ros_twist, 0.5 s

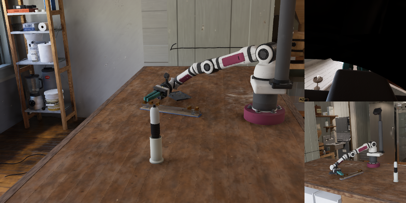R 548 -94 48, 44 89 -9, -89 43 -16, 6. Camera 206 1356 516, 20 -93 -31, -98 -20 -4

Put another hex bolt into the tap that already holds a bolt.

twist: {linear: {x: -0.001, y: -0.002, z: -0.002}, angular: {x: 0.05, y: 0.02, z: 0.00}}
gripper: {position: 0.005}
